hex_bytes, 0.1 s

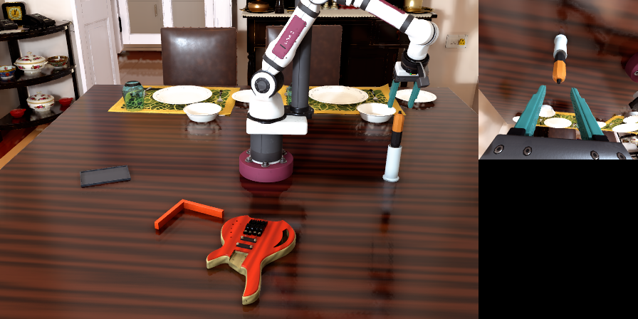R 459 467 1370, 1 90 43, -100 0 3, 46. Camera 1467, 0 42 91, 100 1 0

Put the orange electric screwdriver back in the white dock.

done
